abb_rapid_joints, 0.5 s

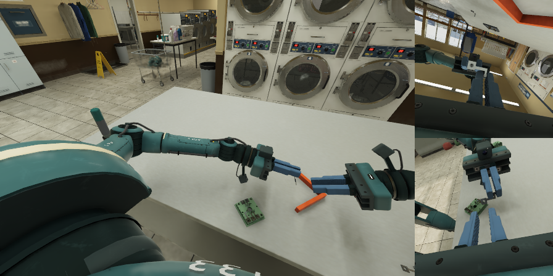R joints 74 31 -82 74 141 -68 101, 483 -12 143, -31 84 -44, 95 30 -9, 18. L joints 54 51 -75 101 -14 23 82, 492 49 146, 31 -95 -8, 95 31 -9, 6. Torso joints 324. Base. Head 39 38. Camera 96 55 505, 61 50 -61, 64 -77 0
T_ROB_R: MoveAbsJ [73.5,31.4,-82.4,74.0,140.9,-68.2,101.2], vmax, fine, tool0;
T_ROB_R: g_MoveTo 18.4;
T_ROB_L: MoveAbsJ [53.8,50.9,-75.1,101.0,-13.8,23.4,81.9], vmax, fine, tool0;
T_ROB_L: g_MoveTo 5.6;
Set_torso [324.0];
Set_base [0.0,0.0,0.0];
Set_head [39.4,37.9];

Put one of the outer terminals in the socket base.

T_ROB_R: MoveAbsJ [73.4,31.3,-82.4,74.1,140.8,-68.1,101.2], vmax, fine, tool0;
T_ROB_L: MoveAbsJ [54.4,49.1,-75.5,101.0,-14.1,21.6,82.1], vmax, fine, tool0;
T_ROB_L: g_MoveTo 6.6;
Set_base [0.0,0.2,0.0];
